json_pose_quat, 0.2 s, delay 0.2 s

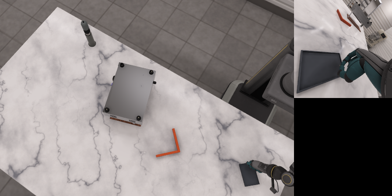R 535 24 779, 0 0 -100, -12 -99 0, 0, tips 15 34 90, 16 45 91, 6 38 54. Base. Camera 873 -411 2072, -27 -17 -95, -54 84 0
{"arm": {"position": [0.535, 0.024, 0.779], "rotation": [0.002, 0.998, -0.058, 0.000], "gripper": 0.000, "thumb": [0.015, 0.034, 0.090], "index": [0.016, 0.045, 0.091], "middle": [0.006, 0.038, 0.054]}, "base": [0.000, 0.000, 0.000]}

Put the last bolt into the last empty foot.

{"arm": {"position": [0.534, 0.024, 0.787], "rotation": [0.002, 0.998, -0.058, -0.001], "thumb": [0.016, 0.037, 0.089], "index": [0.017, 0.042, 0.089]}}
